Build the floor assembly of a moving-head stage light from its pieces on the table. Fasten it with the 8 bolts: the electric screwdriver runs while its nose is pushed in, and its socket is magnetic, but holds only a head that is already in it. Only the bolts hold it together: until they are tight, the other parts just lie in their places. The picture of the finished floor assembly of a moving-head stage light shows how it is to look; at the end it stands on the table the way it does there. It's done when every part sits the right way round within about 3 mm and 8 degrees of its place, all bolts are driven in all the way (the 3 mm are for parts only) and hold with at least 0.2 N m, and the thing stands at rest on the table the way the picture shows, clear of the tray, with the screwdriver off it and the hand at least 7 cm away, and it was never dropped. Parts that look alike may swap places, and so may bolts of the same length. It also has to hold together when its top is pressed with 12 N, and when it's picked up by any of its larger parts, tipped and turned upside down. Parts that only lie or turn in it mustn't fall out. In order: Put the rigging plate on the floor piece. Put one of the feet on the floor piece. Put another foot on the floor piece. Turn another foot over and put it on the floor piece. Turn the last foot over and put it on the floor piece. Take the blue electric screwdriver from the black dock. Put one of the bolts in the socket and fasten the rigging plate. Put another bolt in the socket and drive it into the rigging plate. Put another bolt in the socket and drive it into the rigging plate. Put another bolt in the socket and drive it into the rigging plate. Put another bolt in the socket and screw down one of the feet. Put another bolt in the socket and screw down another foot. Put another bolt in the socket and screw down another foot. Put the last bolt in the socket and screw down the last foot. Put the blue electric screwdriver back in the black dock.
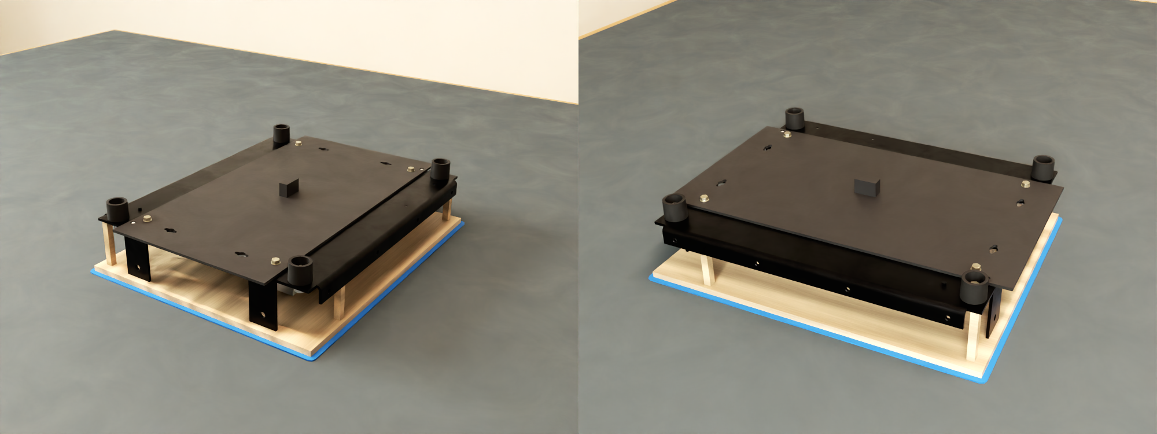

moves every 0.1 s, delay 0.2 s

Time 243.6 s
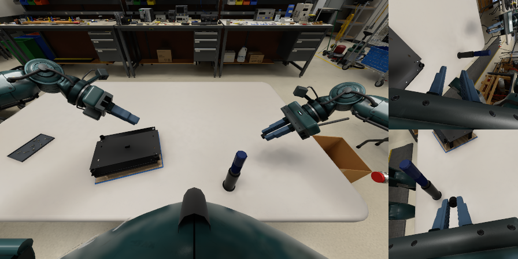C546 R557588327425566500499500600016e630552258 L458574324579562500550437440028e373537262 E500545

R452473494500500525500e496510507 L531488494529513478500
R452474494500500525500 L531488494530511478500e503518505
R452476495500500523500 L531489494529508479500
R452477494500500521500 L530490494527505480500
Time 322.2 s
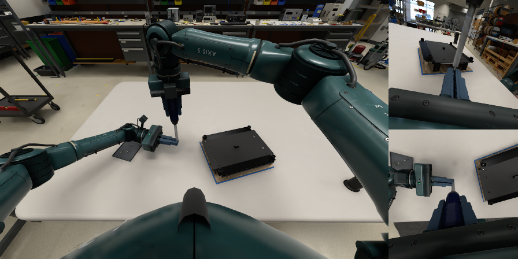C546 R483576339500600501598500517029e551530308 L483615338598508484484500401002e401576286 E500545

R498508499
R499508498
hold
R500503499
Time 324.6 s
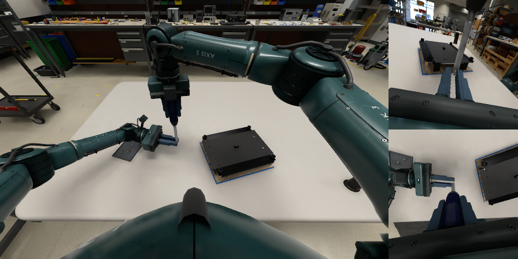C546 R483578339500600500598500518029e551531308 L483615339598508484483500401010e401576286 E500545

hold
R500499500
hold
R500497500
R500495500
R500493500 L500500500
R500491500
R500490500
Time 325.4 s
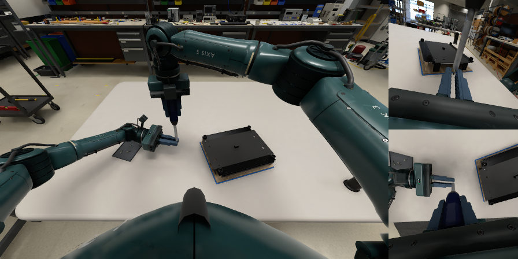C546 R483577339500600500598500518029e551530308 L483614339598507484483500401009e401576286 E500545

R500490500
R500492500
hold
hold
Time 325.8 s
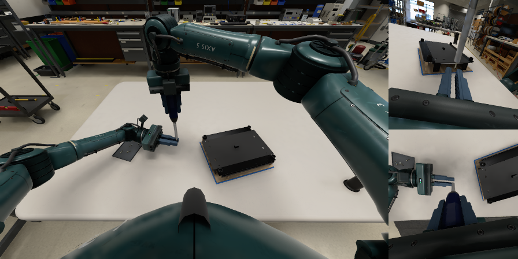C546 R483573339500600500598500517029e550528308 L483614339598508484484500401009e401576286 E500545

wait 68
R501499500
R503497500 L497500500
R506496501 L493499501
R514496503 L486499502498500504500
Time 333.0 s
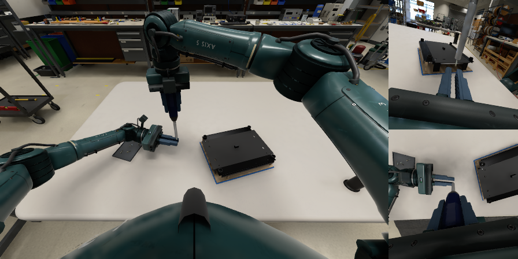C546 R483573339500600500598500517029e550528308 L483615339598508484483500401009e401576286 E500545

R522498504 L480499503497499509500e488483500
R531503506 L473500504495498516500
R537508507 L469501505493497522500
R542514508499500500500 L465504506491496528500
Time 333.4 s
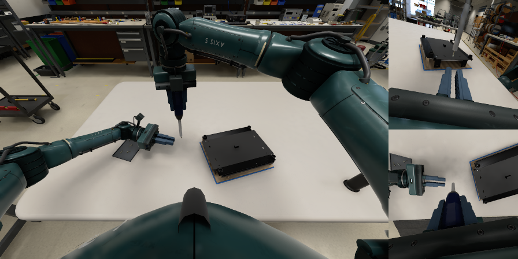C546 R489572340500600500598500518029e556528308 L478615339598513484484496401009e398573286 E500545

R541517508 L464506506490494532500
R536517508 L463507507491491534500
R529516506 L462508506492490534500
R521513504 L460510506493488533500e496463502
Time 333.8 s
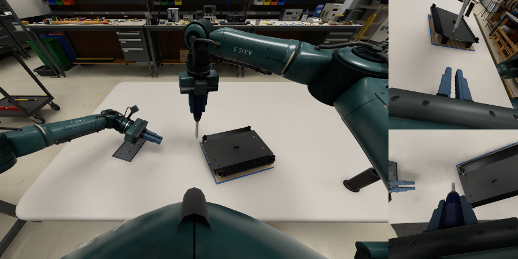C546 R506577344499600500598501518029e571531308 L463616341587548486495479402009e391559285 E500545

R512508503 L461511505494487532500
R505504502 L460510505496486533500
L460510506498485533500
L461510506500485530500e506484504
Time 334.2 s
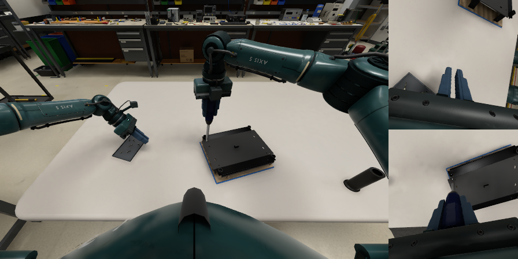C546 R515583346499600500598501518029e578534307 L446620344556582491524473407009e388543286 E500545

Re500499500 L462511506501485528500e504495504
L467512505501488522500e502504503
L474512505502491516500e502506503
L482512502501495510500
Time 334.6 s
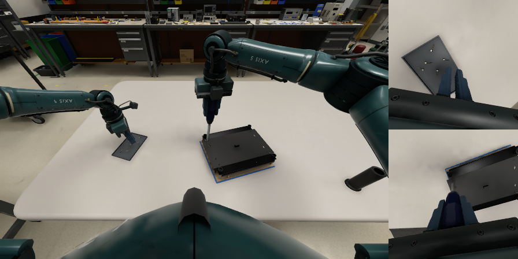C546 R515583346500600500598500518029e578534306 L429623346516599498553490416009e390535287 E500545

L489507502
L495504500500499501500
L499501500
hold
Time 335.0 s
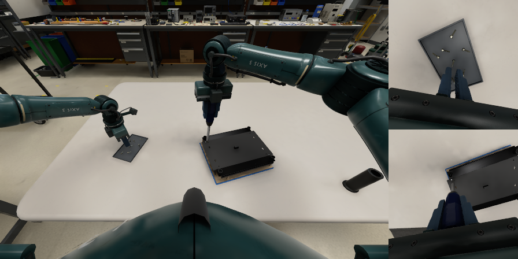C546 R515585346499600500598501517029e578536307 L420630347500600500560500420009e391540288 E500545

hold
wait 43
R502500501
R503501503
R503502503
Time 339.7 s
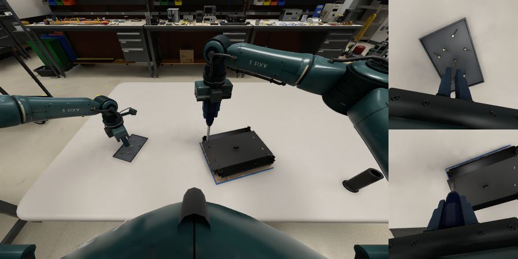C546 R515585346500600500598501517029e578535307 L420630347500600500561500421009e391540288 E500545

R502502503
R502502502
R501502501
R500502500
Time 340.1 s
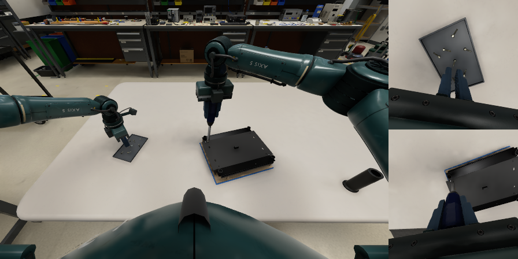C546 R516586348499600500598501517029e579536306 L420630347500600500561500421009e391540288 E500545

R500502499
R500502499
R500502500
hold
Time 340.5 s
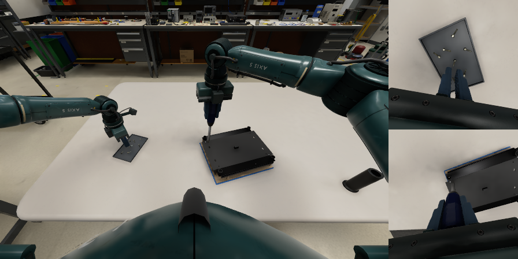C546 R517587348499600500598501517029e579537306 L420630347500600500561500421009e391540288 E500545

R500499500
hold
hold
hold
hold
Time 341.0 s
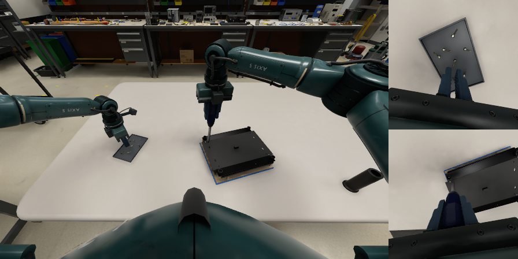C546 R517587348500600500598501517029e579537306 L420630347500600500561500421009e391540288 E500545

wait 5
R500501500
R500504500
R500506500
hold
hold
R500504500
R500505500
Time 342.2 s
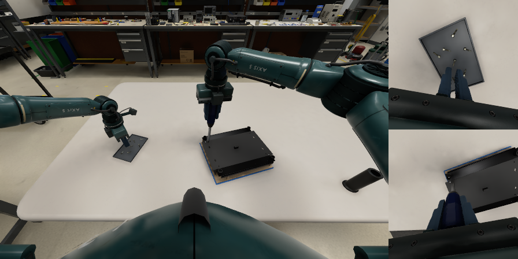C546 R517588348499600500598501517029e579537307 L420630347500600500561500421009e391540288 E500545

R499501500
R499500499
R500502498
R501503499
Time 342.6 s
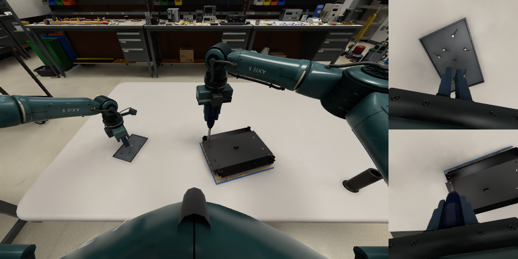C546 R517589348499600500598501517029e579538307 L420630347500600500561500421009e391540288 E500545

R501505499
R501505500
R501504501
hold
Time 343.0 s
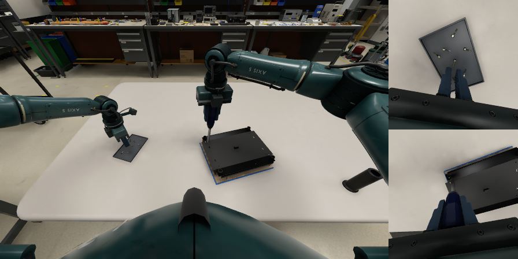C546 R517590348499600501598501518029e579538307 L420630347500600500561500421009e391540288 E500545

R500504501
R500504500
R500504499
hold
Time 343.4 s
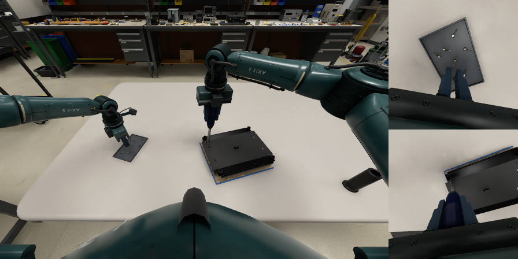C546 R517590348499600500598501517029e579538307 L420630347500600500561500421009e391540288 E500545

hold
hold
hold
Re499510500
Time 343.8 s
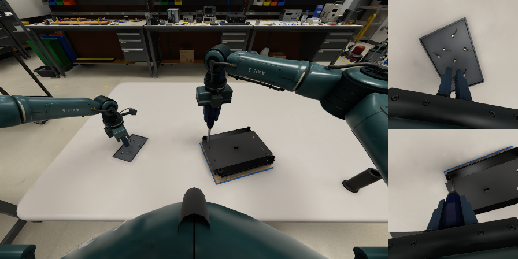C546 R516590348499600500598500518029e579538307 L420630347500600500561500421009e391540288 E500545

R501504500 Le500500500
hold
hold
R500506499
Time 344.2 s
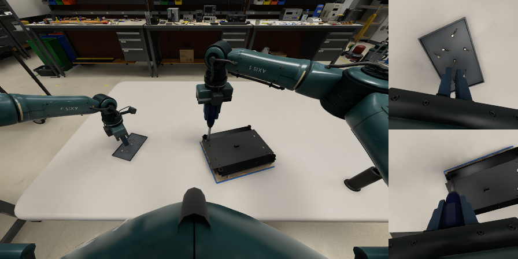C546 R517588348499600500598501518029e579538307 L420628347500600500561500421009e391539288 E500545

R500505499
R501505499
R502505499
R502505500
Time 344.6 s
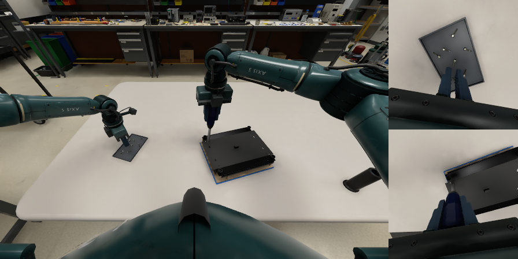C546 R517590348499600500598500518029e579539307 L420629347500600500561500421009e391539288 E500545

hold
R501505501
R500505500
hold
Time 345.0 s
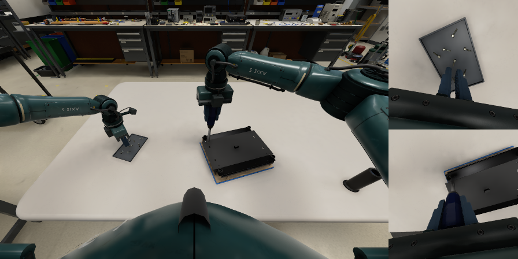C546 R517590348499600500598501518029e580539307 L420629347500600500561500421009e391539288 E500545

R500505499
hold
R501505499
R501505500
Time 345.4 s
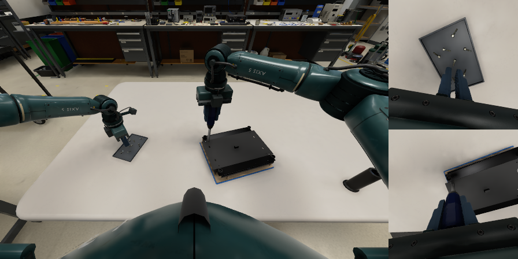C546 R517590348499600500598501518029e579539307 L420629347500600500561500421009e391539288 E500545

hold
R501505500
hold
Re499509500
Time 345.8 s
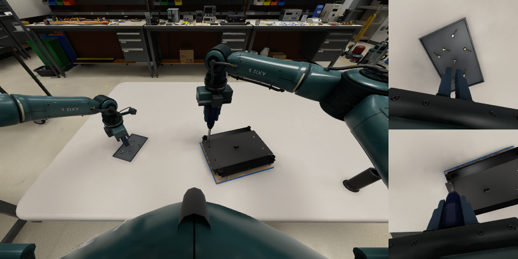C546 R517590348499600500598501518029e579539307 L420629347500600500561500421009e391539288 E500545

Le500500500
R501505500
hold
hold
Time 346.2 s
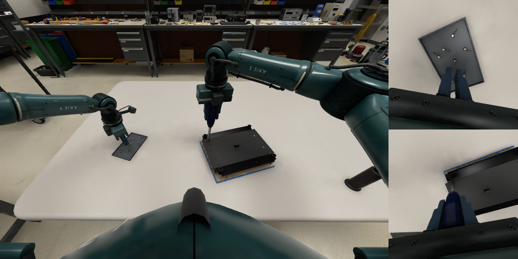C546 R517588348499600500598501518029e579539307 L420628347500600500561500421009e391538288 E500545

R501506500
hold
hold
hold
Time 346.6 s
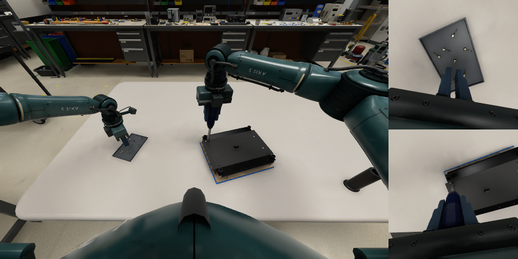C546 R517590348499600500598501518029e579539307 L420629347500600500561500421009e391539288 E500545

hold
hold
R501506500
R501507500
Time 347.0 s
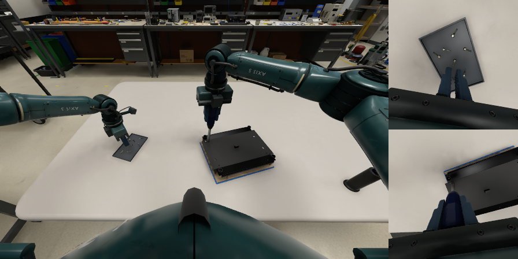C546 R517590348499600500598501518029e579540307 L420629347500600500561500421009e391539288 E500545

hold
hold
hold
R501507499
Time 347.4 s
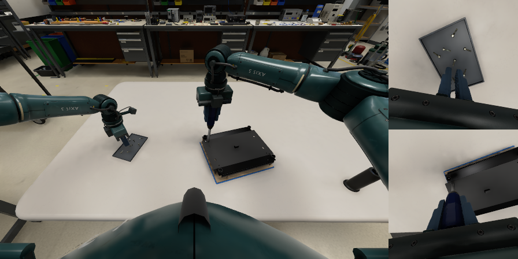C546 R517590348499600500598501518029e579540307 L420629347500600500561500421009e391539288 E500545

hold
hold
hold
hold
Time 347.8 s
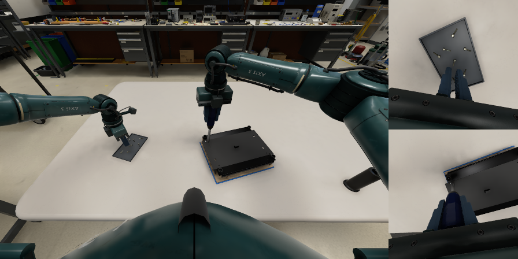C546 R517590348499600501598501518029e580540307 L420629347500600500561500421009e391539288 E500545

hold
R501507500
hold
hold
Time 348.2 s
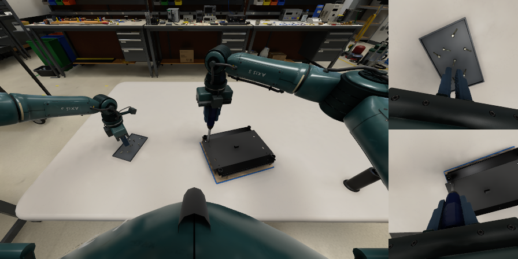C546 R517590348499600501598501519029e580540307 L420629347500600500561500421009e391539288 E500545

hold
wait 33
L500503501500501500500
L501505501
L501506501500502500500
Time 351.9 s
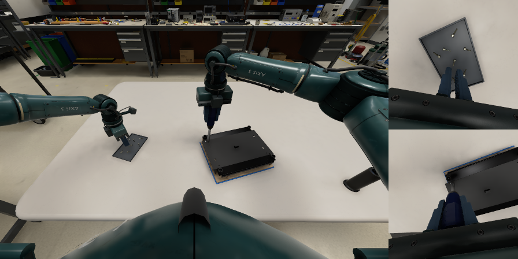C546 R517590348499600500598501518029e579540307 L420629347500600500561500421009e391539288 E500545

L501506501
L501506501500502500500
L501505502
L500506502500502500500
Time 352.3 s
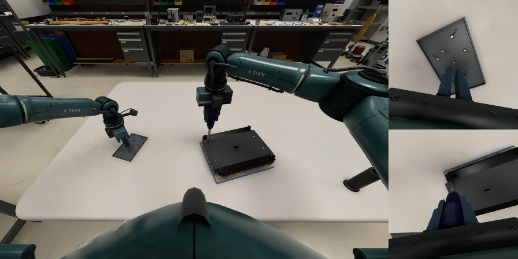C546 R517590348499600500598501518029e579540307 L421631348500600500559500419009e392540289 E500545

L500506501
L500506501
L500505501
L500505500
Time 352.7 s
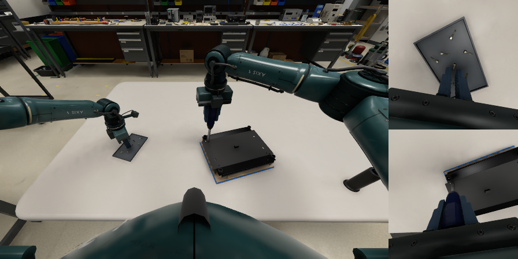C546 R517590348499600500598501518029e579540307 L421633348500600500557500418009e392541290 E500545

L500505500
L500505500
L500504500
L500501501
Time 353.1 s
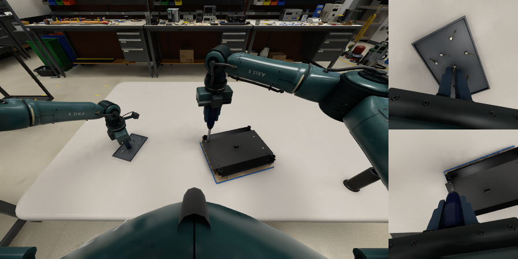C546 R517591348499600501598501518029e579540307 L421635348500600500557500418009e393542290 E500545

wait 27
L500501500500500500497
hold
hold
L500501500500500500497
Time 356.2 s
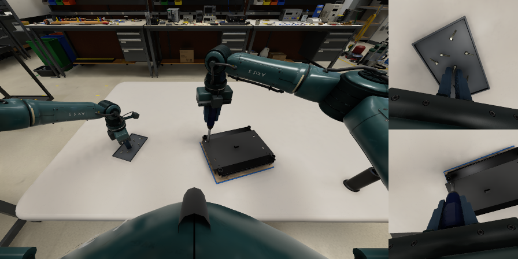C546 R517590348499600500598501518029e579540307 L421635348500600500557500418009e393542290 E500545

hold
hold
L500500501500500500509
L500496501
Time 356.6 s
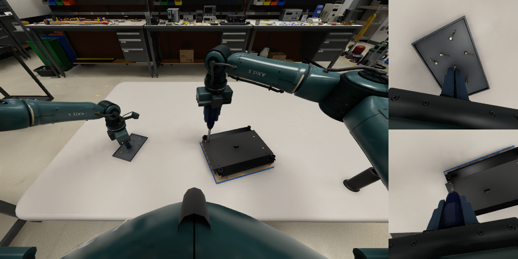C546 R517590348499600500598501518029e579540307 L421635348500600500557500418001e393542290 E500545

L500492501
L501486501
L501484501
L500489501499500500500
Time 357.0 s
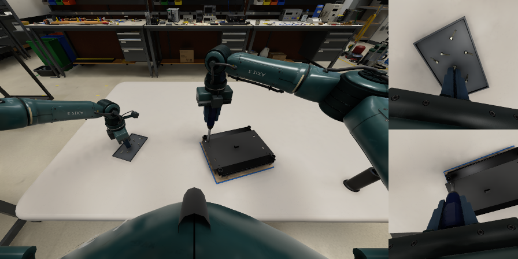C546 R517590348499600500598501518029e579540307 L421633348500600501557501418002e392541290 E500545

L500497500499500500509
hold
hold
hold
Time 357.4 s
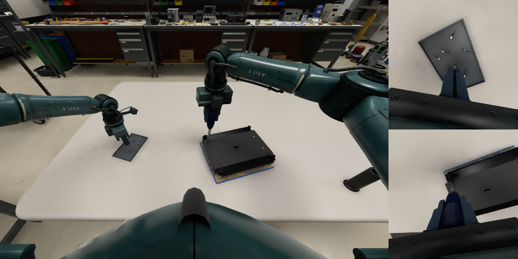C546 R517590348499600500598501518029e579540307 L421629348500600500557500418003e391539289 E500545

hold
hold
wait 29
R501506500 L504498500499502497500
R501505500 L509495499499505492500
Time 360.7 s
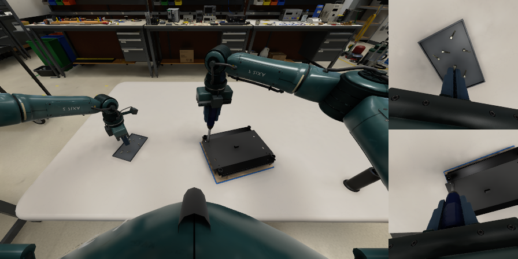C546 R517590348499600500598501518029e579540307 L421629348500600500557500418002e392539289 E500545

R501502500 L516492497498508484500
R501499500 L525489496498511477500
R501495500 L534487495499514470500
R500491500 L540486493500516465500
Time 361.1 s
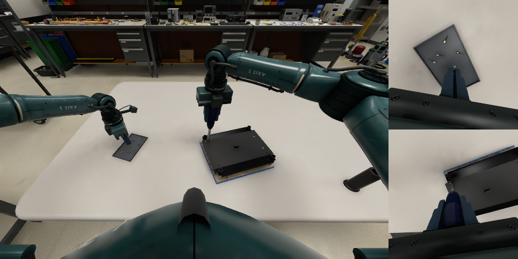C546 R517590348499600500598501518029e579540307 L425627347512599498551492414002e390540287 E500545

R497482499 L543488492502516463500
R493476498 L544489493505515463500
R485475496 L544490493507514462500
R478475495 L542491493508512462500
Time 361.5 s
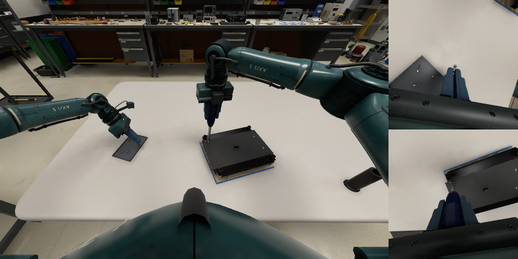C546 R516586348499600500598501517029e579538307 L441621345556583491522475406002e387549284 E500545

R469477493500500499500 L542492493509509463500e515536502
R463482491 L542492493510507464500
R459487490 L541492494510505469500
R460491491 L539495493508502476500
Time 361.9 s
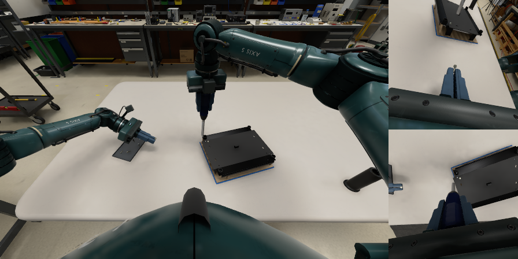C546 R507576345500600500598500518029e571532308 L460617342589543485492483402002e391564284 E500545

R462495491 L536497494505501484500
R469499493 L529499495502501492500
R478502495 L522499496
R486503497500500500500 L514500497
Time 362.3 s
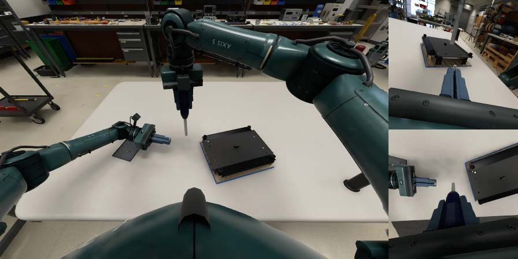C546 R490572341501600499598499518029e556529309 L477615340598510484484499401002e400577285 E500545

R493502498 L507500498500500500500
hold
hold
hold
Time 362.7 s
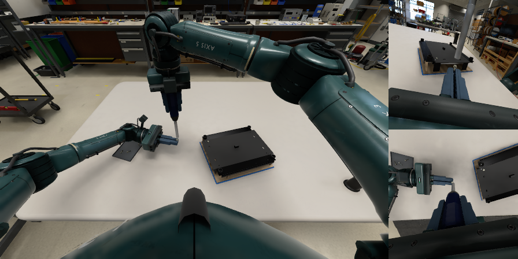C546 R483573340501600499598499518029e550529308 L483615339598507483483500401002e402579285 E500545

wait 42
R500501500
R499505500
R499508500
R499509500
